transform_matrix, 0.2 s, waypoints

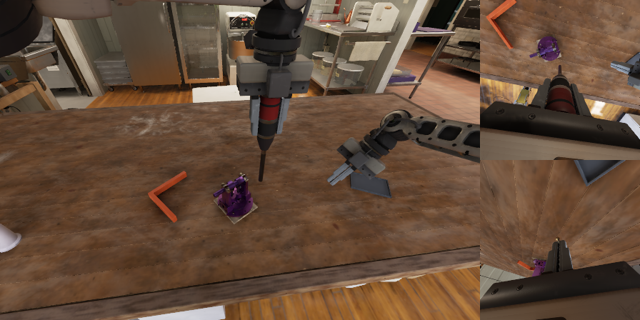R 484 -336 59, 2 53 -85, -79 -51 -34, 2. L 441 -104 281, 1 1 -100, 0 -100 -1, 37. Base. Camera 124 -11 476, 75 -10 -65, -13 -99 0
right matrix: 0.613 -0.790 0.017 0.484 -0.675 -0.513 0.530 -0.336 -0.410 -0.336 -0.848 0.059; gripper: 0.002
left matrix: 1.000 -0.001 0.010 0.441 -0.001 -1.000 0.008 -0.104 0.010 -0.008 -1.000 0.281; gripper: 0.037
base: 0.000 0.000 0.000

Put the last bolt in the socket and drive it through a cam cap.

right matrix: 0.793 -0.609 0.015 0.480 -0.486 -0.617 0.619 -0.316 -0.368 -0.498 -0.785 0.062; gripper: 0.000
left matrix: 1.000 -0.001 0.011 0.441 -0.001 -1.000 0.008 -0.104 0.011 -0.008 -1.000 0.282; gripper: 0.000
